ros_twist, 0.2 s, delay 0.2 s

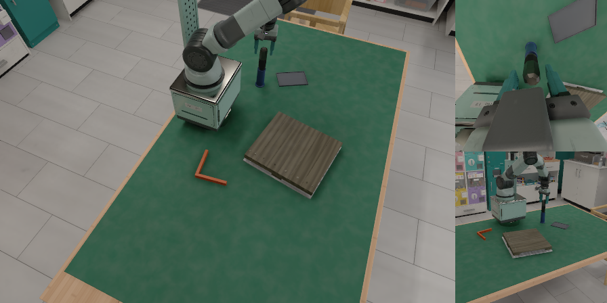R 142 278 204, 0 0 -100, 97 26 0, 58. Camera 463 -848 1108, -23 51 -83, 91 41 0

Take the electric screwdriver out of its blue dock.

twist: {linear: {x: -0.004, y: -0.004, z: -0.046}, angular: {x: 0.00, y: 0.00, z: 0.00}}
gripper: {position: 0.058}
